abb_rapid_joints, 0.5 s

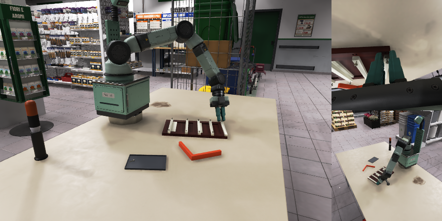R joints -43 69 -18 84 -28 35 120, 521 149 32, 26 -45 -85, 87 50 0, 14. Camera 700 -980 450, -39 86 -32, 91 41 0
MoveAbsJ [-42.7,68.8,-17.6,83.9,-28.0,34.7,119.6], vmax, fine, tool0;
g_MoveTo 14.0;

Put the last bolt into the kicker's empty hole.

MoveAbsJ [-42.3,63.2,-17.8,89.5,-29.3,34.9,119.7], vmax, fine, tool0;
